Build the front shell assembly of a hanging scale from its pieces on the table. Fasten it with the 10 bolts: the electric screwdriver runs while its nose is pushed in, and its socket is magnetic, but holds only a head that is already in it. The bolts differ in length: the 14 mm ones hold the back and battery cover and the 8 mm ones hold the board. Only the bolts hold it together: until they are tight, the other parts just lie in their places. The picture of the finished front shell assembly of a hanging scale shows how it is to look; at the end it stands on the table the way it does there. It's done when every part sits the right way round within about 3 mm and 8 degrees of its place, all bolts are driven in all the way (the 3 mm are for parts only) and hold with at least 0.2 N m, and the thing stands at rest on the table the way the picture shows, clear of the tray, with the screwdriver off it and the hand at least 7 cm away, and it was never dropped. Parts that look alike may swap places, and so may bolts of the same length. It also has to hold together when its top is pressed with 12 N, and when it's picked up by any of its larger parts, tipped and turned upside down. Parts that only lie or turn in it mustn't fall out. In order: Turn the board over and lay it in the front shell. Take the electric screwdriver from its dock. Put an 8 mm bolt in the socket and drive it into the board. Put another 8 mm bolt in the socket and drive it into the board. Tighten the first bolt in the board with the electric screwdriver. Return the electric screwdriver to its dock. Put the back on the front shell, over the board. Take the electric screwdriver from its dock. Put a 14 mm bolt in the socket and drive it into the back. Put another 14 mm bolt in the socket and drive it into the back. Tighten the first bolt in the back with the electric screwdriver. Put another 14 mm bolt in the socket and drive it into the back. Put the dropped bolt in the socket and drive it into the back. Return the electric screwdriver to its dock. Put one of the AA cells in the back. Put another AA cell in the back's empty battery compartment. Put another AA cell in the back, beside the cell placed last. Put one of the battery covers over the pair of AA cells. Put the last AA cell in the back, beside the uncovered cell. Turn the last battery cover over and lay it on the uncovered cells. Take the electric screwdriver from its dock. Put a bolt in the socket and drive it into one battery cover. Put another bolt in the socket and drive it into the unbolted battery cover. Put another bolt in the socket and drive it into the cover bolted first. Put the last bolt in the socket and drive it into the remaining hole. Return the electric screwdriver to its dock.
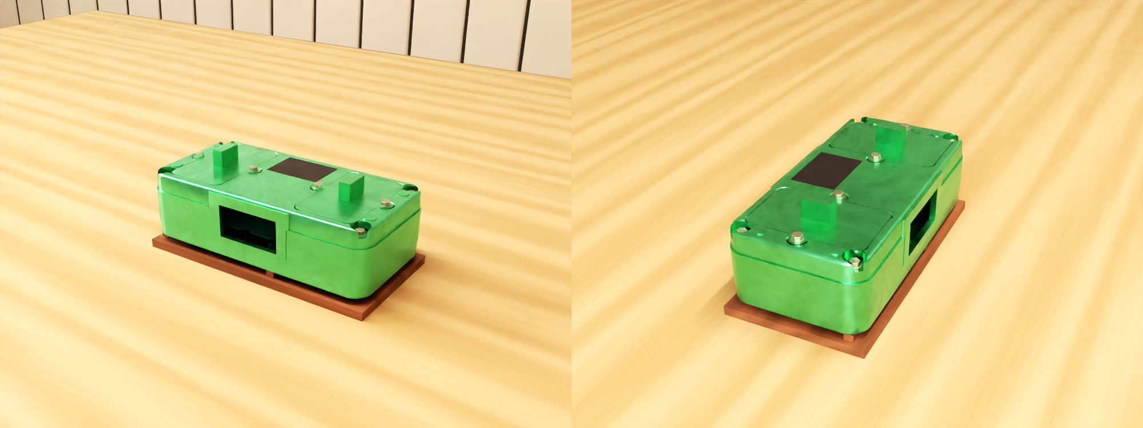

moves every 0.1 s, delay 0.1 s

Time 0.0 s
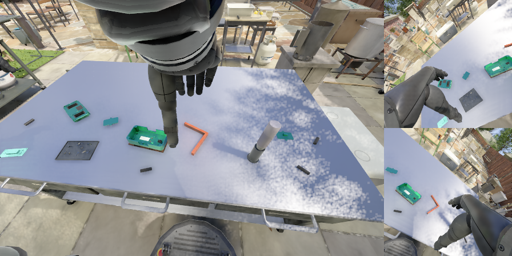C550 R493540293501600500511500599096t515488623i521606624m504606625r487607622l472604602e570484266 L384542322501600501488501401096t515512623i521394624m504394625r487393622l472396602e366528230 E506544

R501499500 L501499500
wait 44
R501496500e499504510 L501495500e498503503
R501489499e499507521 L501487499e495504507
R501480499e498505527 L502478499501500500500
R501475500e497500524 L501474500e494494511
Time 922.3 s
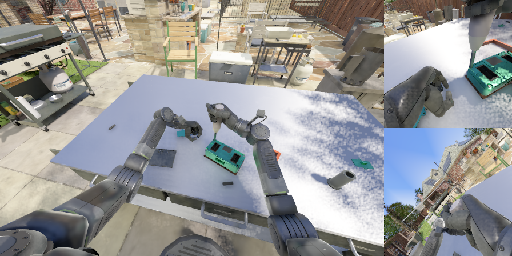C545 R511589360400495494495483598000t537565602i520535572m506533572r491528569l479528568e564619265 L505642371537586466431501428000t518464607i518442608m506457574r490460566l479461559e442614299 E514542

hold
hold
hold
hold
Re477504497
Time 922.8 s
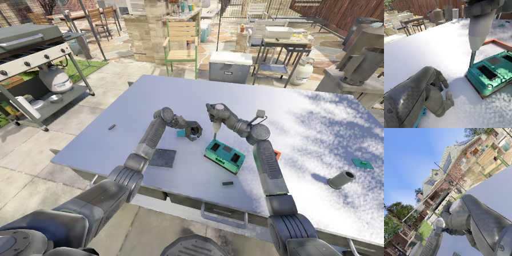C545 R511589360400495494495483598000t537565602i519535572m506533572r491528569l479528568e564619265 L505642371537586466431501428000t518464607i518442608m506457574r490460566l479461559e442614299 E514542

hold
R500503499
R500501499500500500500e504500499
R501499501499500500500e509499501
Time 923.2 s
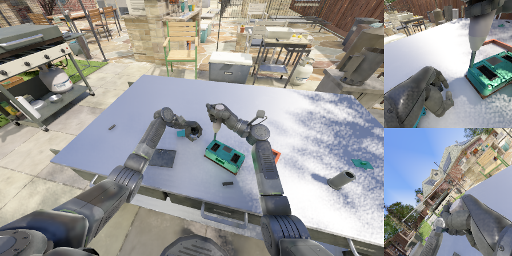C545 R511589360400495494495483598000t537565602i519535572m506533572r491528569l479528568e560620265 L506642371537586466431501428000t518464607i518442608m506457574r490460566l479461559e443614300 E514542

R501499503497500500500l499513478e511497503
R501500509494500500500e512493507
R500500514491500499500e516487511
R499501518488501498500
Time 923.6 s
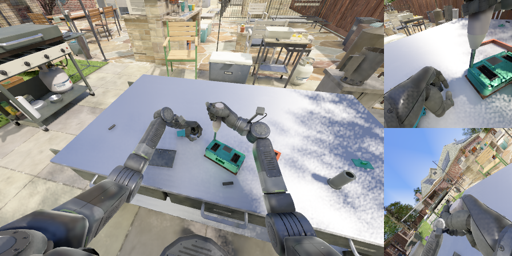C545 R510589362400495494494487599000t537565602i519535572m506533572r491528569l479528568e564618266 L506642371537586466431501428000t518464607i518442608m506457574r490460566l479461559e442614299 E514542

R498502520487501498500e510483517
R498504520487501498500m499509484
R498504520487500498500t497509495
R497503516489500498500
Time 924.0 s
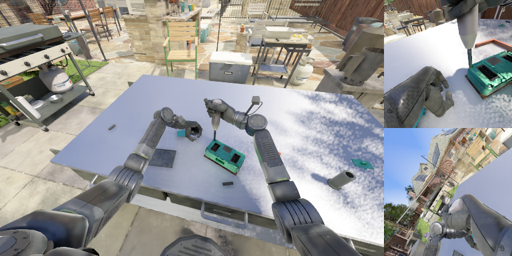C545 R510589370400496495495504600000t537565602i519535572m505533572r491528569l479528568e568612273 L505642371537586466431501428000t518464607i518442608m506457574r490460566l479461559e442614299 E514542

R497502511492500498500
R498502505495500499500i502509480
Rr499512483l498513478
hold
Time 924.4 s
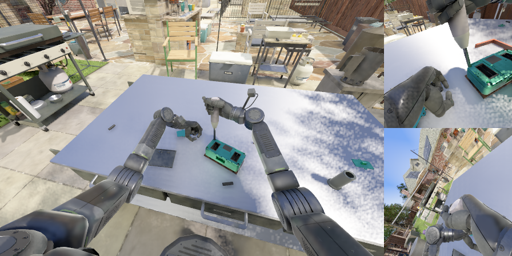C545 R508591375400498495495515599000t537565603i519535572m505533572r491528569l479528568e568607277 L505642370537586466431501428000t518464607i518442608m506457574r490460566l479461559e442614299 E514542

Rm500510485
Rt496509494
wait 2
Rt497509494
R500499498
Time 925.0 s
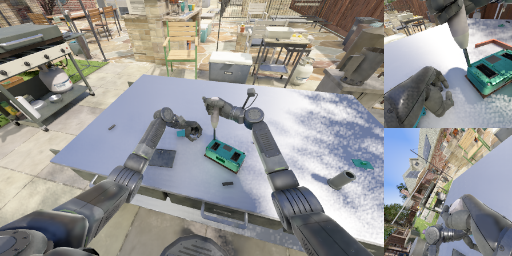C545 R508591375400498495495515599000t536565602i520535572m505533572r491528569l479528568e568607278 L505642370537586466431501428000t518464607i518442608m506457574r490460566l479461559e442614299 E514542

Ri502509481
R501498498
R501498499
hold
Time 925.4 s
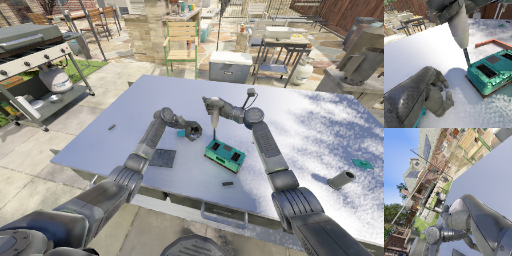C545 R508591375400498495495515599000t536565602i520535572m505533572r491528569l479528568e568607277 L505642370537586466431501428000t518464607i518442608m506457574r490460566l479461559e442614299 E514542

R500497499r498512483
hold
R500496500l499513478
hold
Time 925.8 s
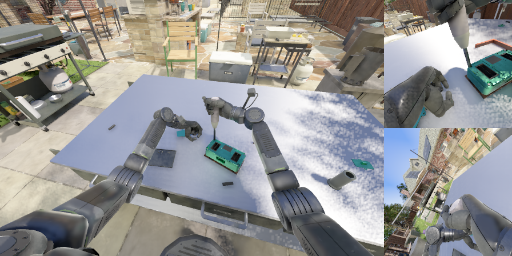C545 R508590375400498495495515599000t536565602i520535572m505533572r491528569l479528568e568607277 L505642370537586466431501428000t518464607i518442608m506457574r490460566l479461559e442614299 E514542

R500495499
R500495499
R500494499t498508495
hold
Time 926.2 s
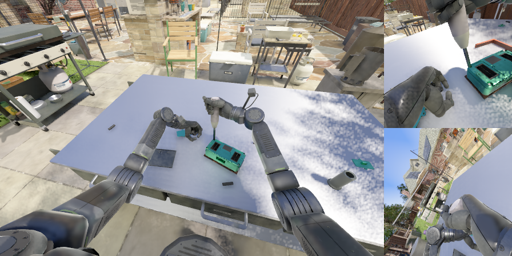C545 R509590375400497495495515599000t536565602i520535572m505533572r491528569l479528568e567607277 L505642370537586466431501428000t518464607i518442608m506457574r490460566l479461559e442614299 E514542

hold
R500496499
Rr499512483
R500496499
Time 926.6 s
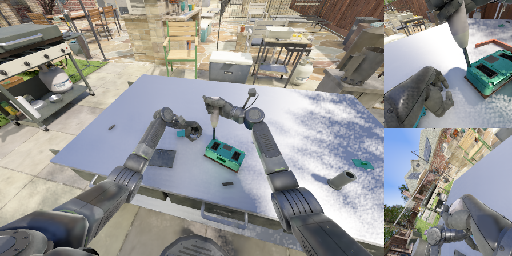C545 R509590375400496495495515599000t537565602i520535572m505533572r491528569l479528568e567607277 L505642370537586466431501428000t518464607i518442608m506457574r490460566l479461559e442614299 E514542

Rl498513478
hold
hold
hold
hold
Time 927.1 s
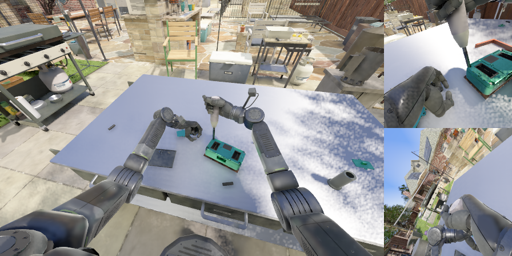C545 R508589375400495495495514599000t537565602i520535572m505533572r491528569l479528568e567607277 L505642370537586466431501428000t518464607i518442608m506457574r490460566l479461559e442614299 E514542

R500498499
R500499499
hold
hold
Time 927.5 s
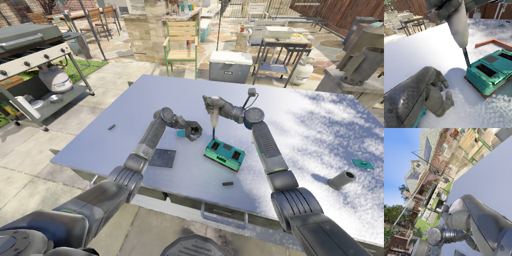C545 R508589375400496495495515599000t537565602i520535572m505533572r491528569l479528568e567607277 L505642370537586466431501428000t518464607i518442608m506457574r490460566l479461559e442614299 E514542

R501499498l499513478
hold
hold
hold
